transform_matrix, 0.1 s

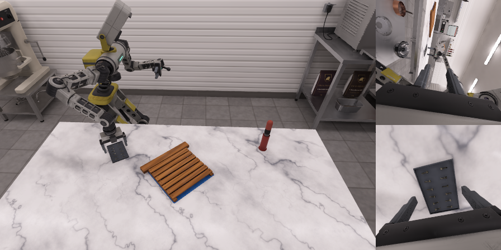R 179 -550 40, 1 0 -100, 85 52 1, 110. L 309 142 140, 0 -100 1, 0 1 100, 40. Base. Camera 665 -1430 987, -5 76 -65, 100 6 -1
right matrix: -0.523 0.853 0.005 0.179 0.853 0.523 0.005 -0.550 0.001 0.007 -1.000 0.040; gripper: 0.110
left matrix: 1.000 -0.002 0.000 0.309 0.000 0.005 -1.000 0.142 0.002 1.000 0.005 0.140; gripper: 0.040
base: 0.000 0.000 0.000

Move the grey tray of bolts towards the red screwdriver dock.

right matrix: -0.523 0.852 0.004 0.181 0.852 0.523 0.004 -0.550 0.001 0.006 -1.000 0.026
left matrix: 1.000 -0.001 0.000 0.310 0.000 0.005 -1.000 0.142 0.001 1.000 0.005 0.140
